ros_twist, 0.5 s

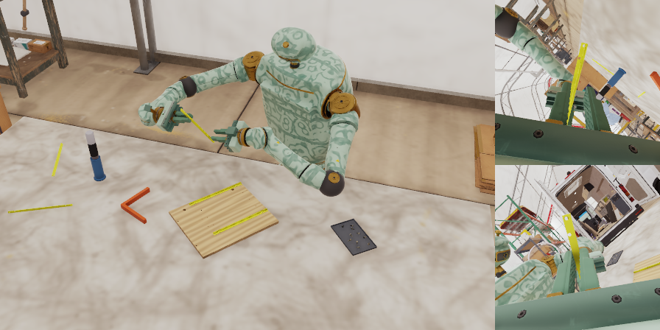R 575 -124 275, -25 93 26, 80 35 -49, 8. L 500 -58 196, 28 -92 -28, 79 39 -47, 20. Base. Camera 1439 1148 1240, -53 -58 -61, -74 67 0

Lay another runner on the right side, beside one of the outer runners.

right_twist: {linear: {x: 0.000, y: 0.000, z: 0.000}, angular: {x: 0.00, y: 0.00, z: 0.00}}
right_gripper: {position: 0.006}
left_twist: {linear: {x: 0.018, y: -0.060, z: -0.019}, angular: {x: 0.00, y: 0.00, z: 0.01}}
left_gripper: {position: 0.015}
cmd_vel: {linear: {x: 0.000, y: 0.000}, angular: {z: 0.000}}
